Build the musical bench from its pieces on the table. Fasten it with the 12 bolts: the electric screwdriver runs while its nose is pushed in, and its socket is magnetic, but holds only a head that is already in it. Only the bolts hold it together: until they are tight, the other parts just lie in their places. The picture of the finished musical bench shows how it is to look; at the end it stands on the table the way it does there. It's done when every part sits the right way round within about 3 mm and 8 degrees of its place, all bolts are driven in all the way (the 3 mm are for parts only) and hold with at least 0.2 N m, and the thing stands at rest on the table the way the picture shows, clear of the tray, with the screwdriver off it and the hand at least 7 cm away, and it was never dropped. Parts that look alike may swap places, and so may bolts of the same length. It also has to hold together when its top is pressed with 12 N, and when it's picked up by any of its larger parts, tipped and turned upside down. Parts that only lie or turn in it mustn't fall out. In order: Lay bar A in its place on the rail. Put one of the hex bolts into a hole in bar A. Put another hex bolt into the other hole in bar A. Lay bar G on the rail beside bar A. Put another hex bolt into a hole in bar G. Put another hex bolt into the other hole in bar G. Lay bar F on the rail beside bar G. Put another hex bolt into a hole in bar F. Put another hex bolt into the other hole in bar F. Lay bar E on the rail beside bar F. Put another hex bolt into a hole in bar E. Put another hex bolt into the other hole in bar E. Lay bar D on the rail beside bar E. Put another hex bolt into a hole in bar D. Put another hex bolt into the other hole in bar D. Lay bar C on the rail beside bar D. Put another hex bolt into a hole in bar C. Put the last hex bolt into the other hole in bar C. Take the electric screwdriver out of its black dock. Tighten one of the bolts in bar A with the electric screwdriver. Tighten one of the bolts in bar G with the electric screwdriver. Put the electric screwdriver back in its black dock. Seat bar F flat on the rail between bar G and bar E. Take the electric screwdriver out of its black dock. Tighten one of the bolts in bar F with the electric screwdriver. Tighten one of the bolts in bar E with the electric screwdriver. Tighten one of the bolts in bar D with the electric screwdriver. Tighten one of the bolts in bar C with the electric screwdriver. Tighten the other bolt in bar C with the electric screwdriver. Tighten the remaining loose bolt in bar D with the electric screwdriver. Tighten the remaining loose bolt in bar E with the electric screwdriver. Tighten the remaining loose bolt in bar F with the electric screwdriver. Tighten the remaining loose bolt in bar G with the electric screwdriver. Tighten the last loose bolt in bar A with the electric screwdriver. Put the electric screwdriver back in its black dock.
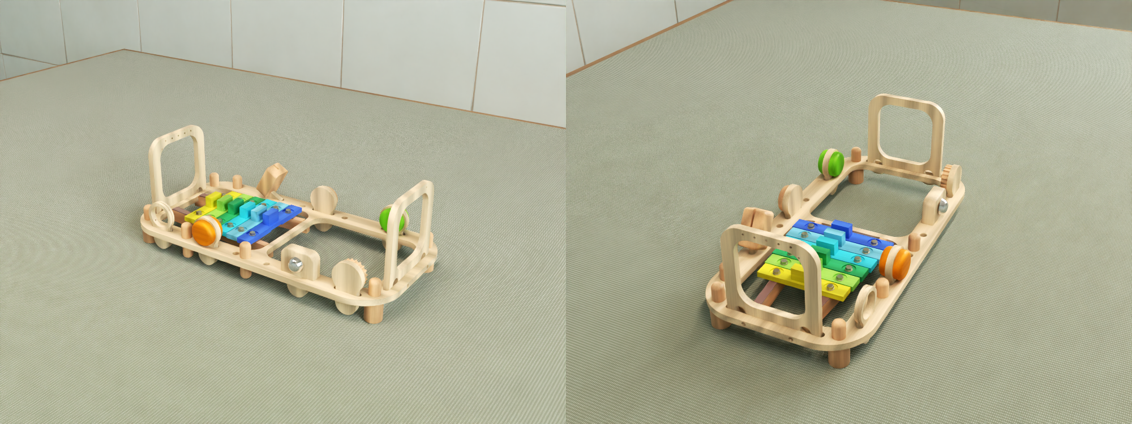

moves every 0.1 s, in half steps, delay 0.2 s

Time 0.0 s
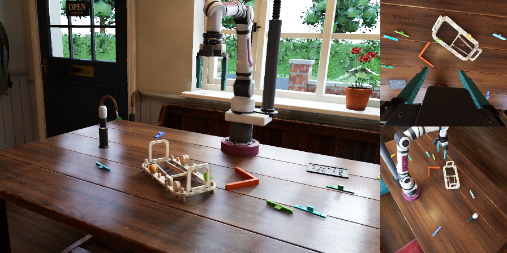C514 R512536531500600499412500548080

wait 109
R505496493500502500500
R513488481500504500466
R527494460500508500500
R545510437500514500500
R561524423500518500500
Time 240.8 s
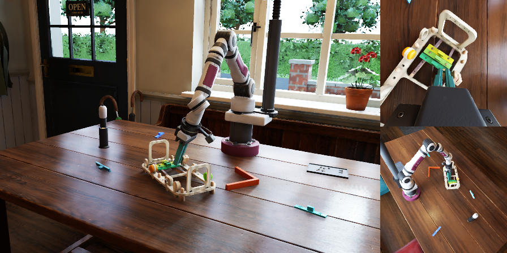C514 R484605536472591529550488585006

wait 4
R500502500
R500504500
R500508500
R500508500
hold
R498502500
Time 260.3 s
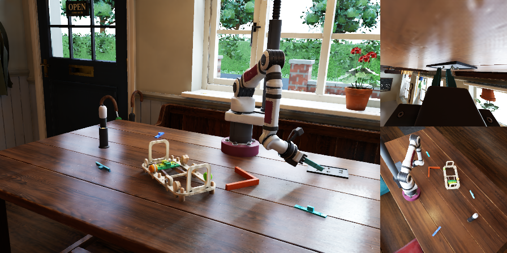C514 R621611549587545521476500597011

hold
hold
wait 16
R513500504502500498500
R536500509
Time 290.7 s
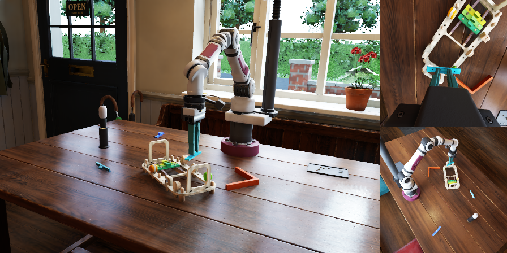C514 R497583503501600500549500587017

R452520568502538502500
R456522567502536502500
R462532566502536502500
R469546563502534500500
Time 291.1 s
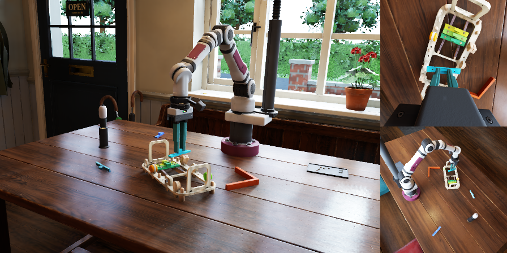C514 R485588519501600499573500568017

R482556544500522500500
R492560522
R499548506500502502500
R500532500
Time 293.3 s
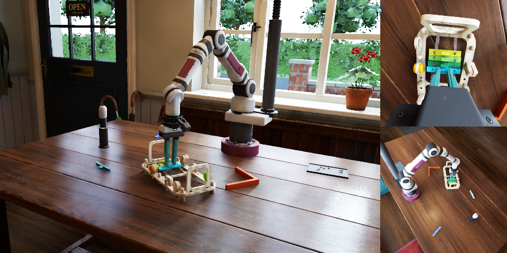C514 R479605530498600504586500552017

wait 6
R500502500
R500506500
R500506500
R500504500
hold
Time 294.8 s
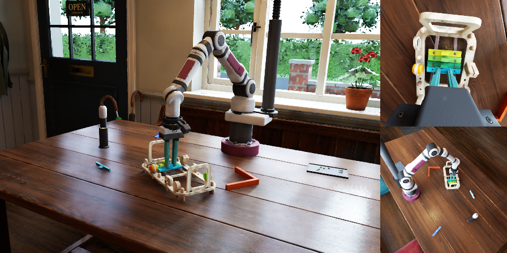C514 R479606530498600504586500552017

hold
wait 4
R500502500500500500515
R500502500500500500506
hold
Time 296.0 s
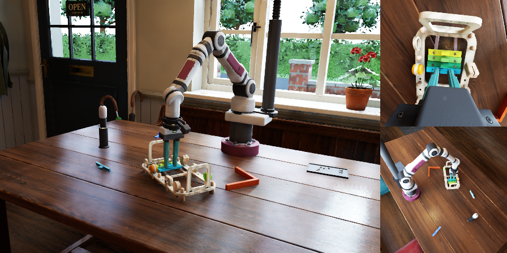C514 R479607530498600504586500552023

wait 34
R500486500
R500464500500500500489
R509454494502492500500
R522456486506480499500
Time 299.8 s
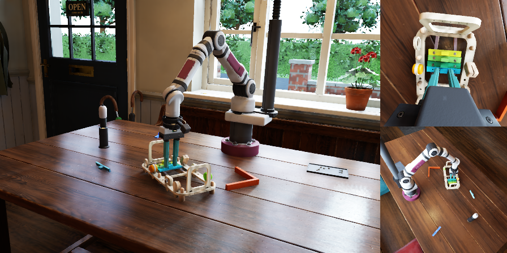C514 R479605530498600504586500552023

R533470480507470497500
R538484477509464496500
R540496476509464496500
R540498476509464496500
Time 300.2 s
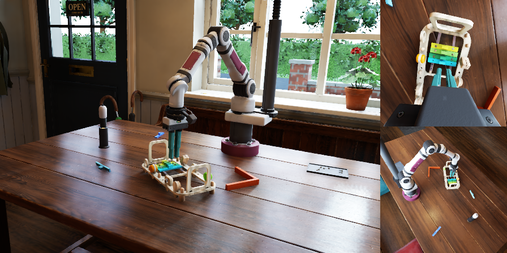C514 R483597528498600507578498562012

R541498478509464496500
R543498480509464496500
R541498482509462496500
R541498482509462496500
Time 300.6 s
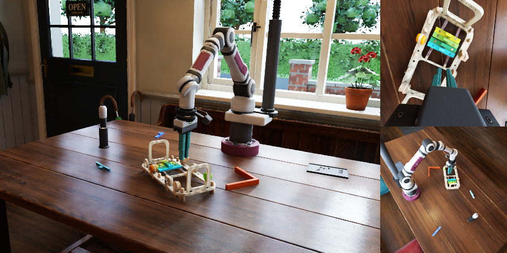C514 R492596523497599514558491581012

R541498482509464496500
R541500482511464496500
R541500482511464496500
R542498484509464496500
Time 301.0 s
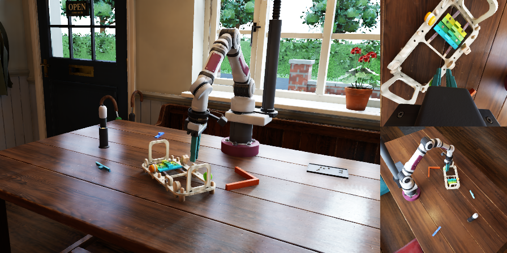C514 R502595518494598520531482593012

R544498486509464496500
R544498488511464496500
R543498488511464496500
R543500488511464496500
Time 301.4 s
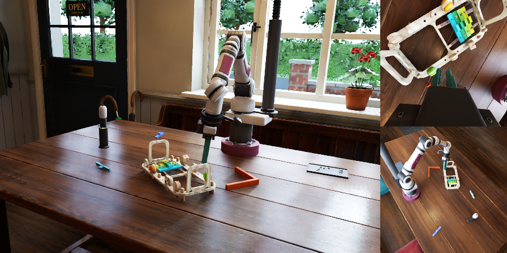C514 R511595515489596526505474597012

R545502490511464496500
R545502492511464496500
R543502492512466498500
R543504492512464498500
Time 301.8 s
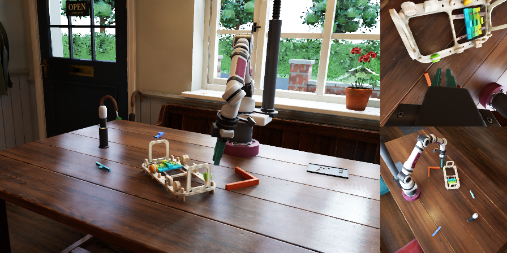C514 R520595513484594531478466592012

R543506492511464496500
R546506493511464496500
R546506495512466498500
R546506495514466497500
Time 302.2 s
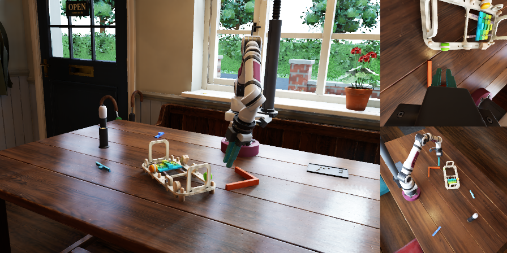C514 R528596511478592533457460581012

R546506495514464497500
R546508497514464497500
R547508499514466497500
R547506499514466497500
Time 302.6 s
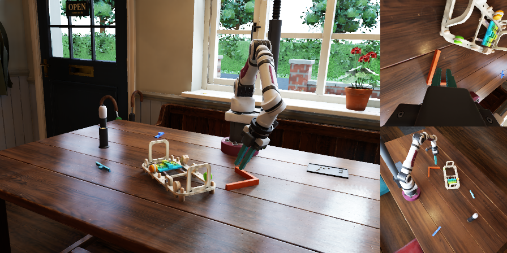C514 R539597510469588535436453560012

R545506500514464499500
R545504500514466499500
R547504501514466499500
R547504503516466499500
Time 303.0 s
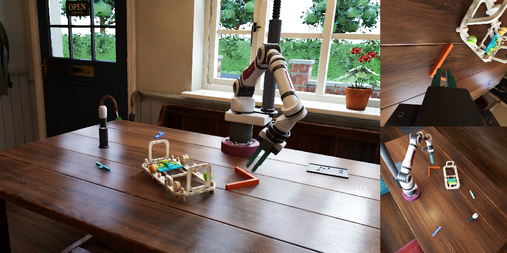C514 R549599510460585535423448537012

R548504505516466499500
R548504505516466499500
R546504508514466501500
R547504510516466501500
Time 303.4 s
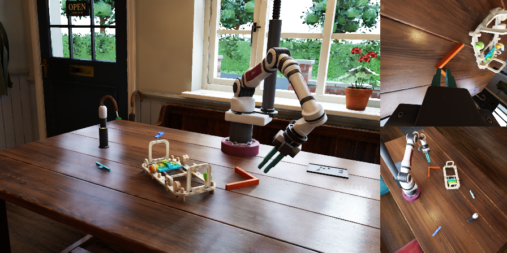C514 R558599511453581534417446513012

R547504510516466501500
R547504512516466501500
R549506513516466501500
R552506515517466503500
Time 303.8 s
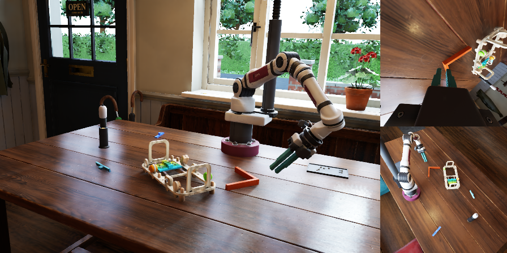C514 R569600513442576529418445482012

R552504515517466503500
R552504519517466503500
R550504519519468503500
R548502517519468505500
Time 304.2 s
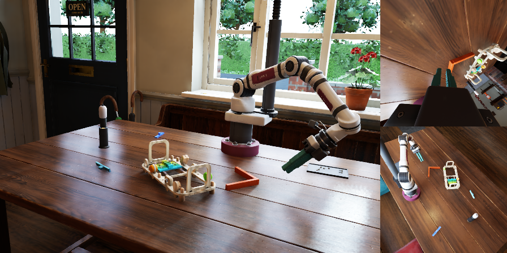C514 R580601516434572522428447455012

R548504519517468505500
R549504523517468505500
R548504526517468505500
R548504528518468507500
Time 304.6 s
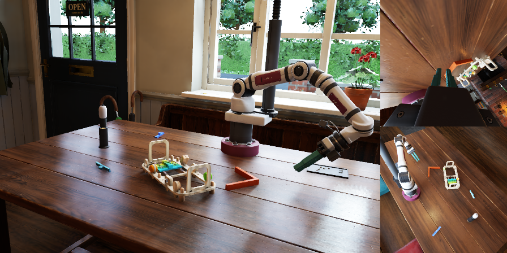C514 R591602521427567514443452433012

R549504532518468507500
R549506534520468507500
R547506534520468508500
R547506536518468509500
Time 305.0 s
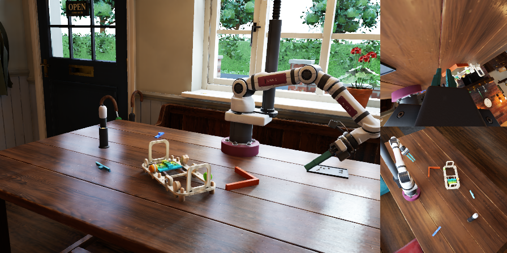C514 R601603527421562504464460416012

R547504536518468509500
R546506538518468509500
R547506542518470511500
R547506542518470511500
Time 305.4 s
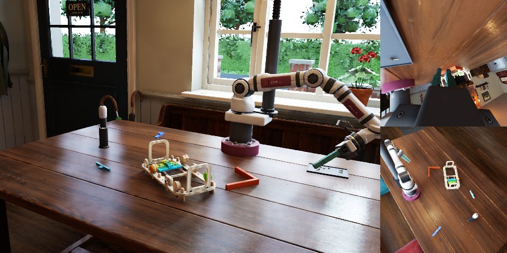C514 R610604534418557494485469406012

R545506544516470511500
R542506549517468513500
R541504553517468513500
R541506555519470513500
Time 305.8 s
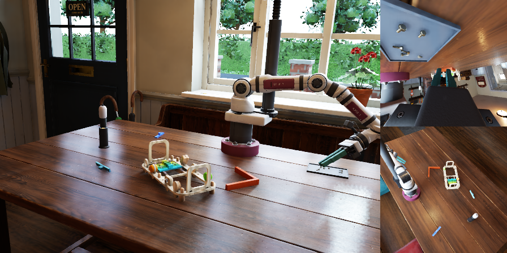C514 R621605544416550480513482402012

R538508552517472513500
R533512547514476512500
R522518532510482508500
R509524517
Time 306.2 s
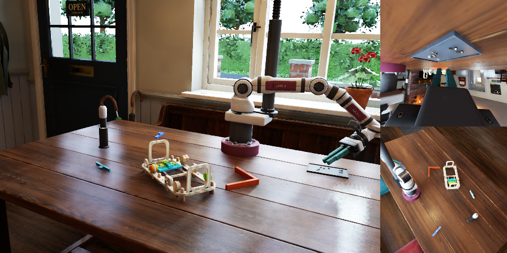C514 R628606554417546468533495406012

R501520504
R500510500
hold
hold
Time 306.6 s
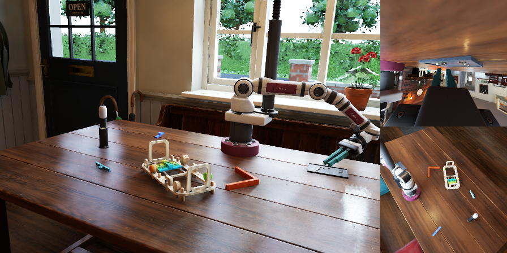C514 R631610559418544464541501409012

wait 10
R498500498
R489502494
R476504490
R465504486
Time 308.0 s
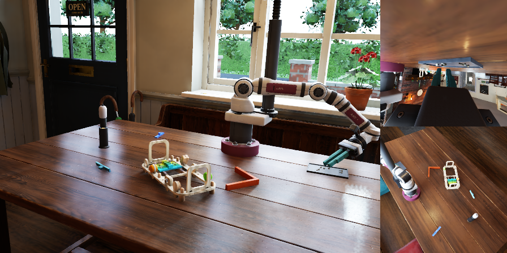C514 R630610558418544464541500409012

R461504485500502500500
R469506487
R482510493
R493512497
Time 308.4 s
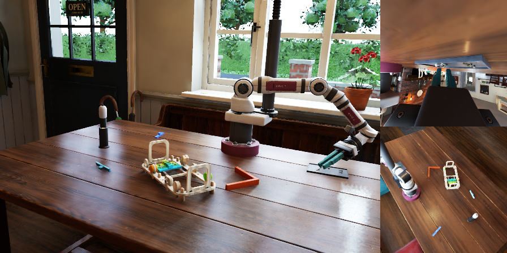C514 R624611556418544464540500408012

R498510500
hold
R500502500502500500488
hold
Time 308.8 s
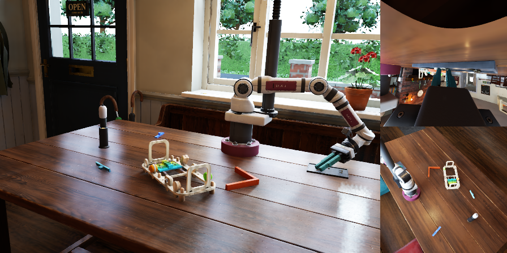C514 R622613555418544465540500408012

hold
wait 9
R502500502
R509494504
R513488506
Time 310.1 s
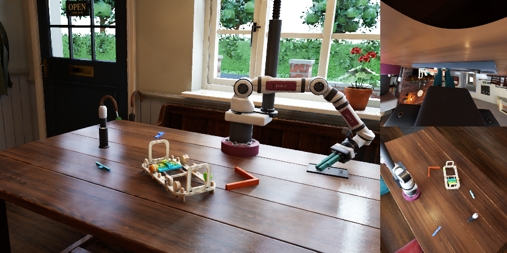C514 R622613555418544465540501408006

R511484504
R509488502
hold
hold
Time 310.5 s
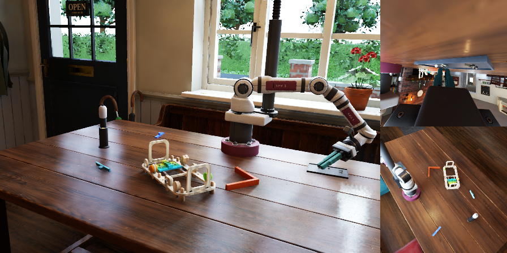C514 R624611556418545465540501408006

R500500500
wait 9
R500498500
R497484494498504498500
R493470487495508497500
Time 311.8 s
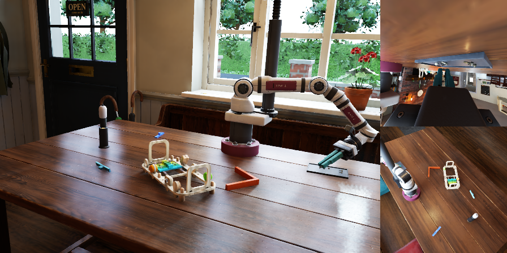C514 R624611556418544465540501408006

R482474471490516492500
R470484457484524489500
R462490448481528487500
R460494449481528487500
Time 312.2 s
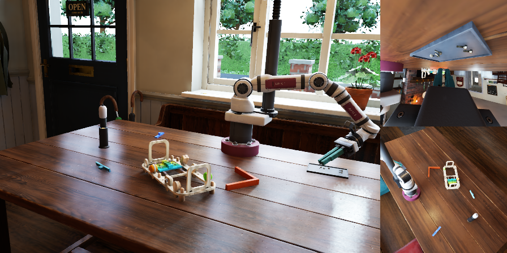C514 R621606550417547471529492405006

R458492449479528486500
R457492453479530488500
R455492458479530488500
R454494460480530490500
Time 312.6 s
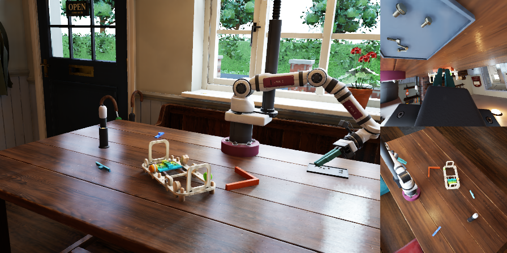C514 R612604540417552483506477403006

R454494460480530490500
R452496460480530490500
R450496463480530490500
R449496465480530492500
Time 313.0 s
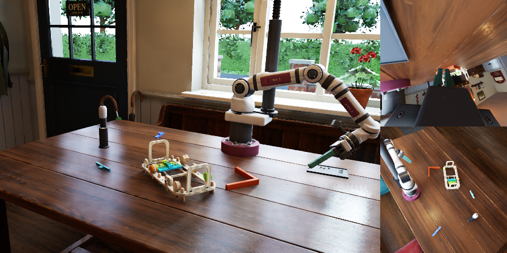C514 R603603532418557492485465408006

R449496467478532492500
R448496471478532492500
R449496475480530492500
R451494477480530493500
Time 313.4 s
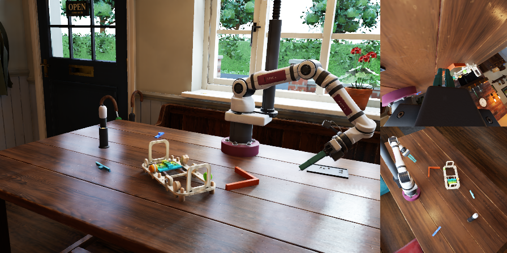C514 R591603524422563503459453422006

R449492479480532493500
R447492479479532496500
R448494481479532496500
R446496482481532495500
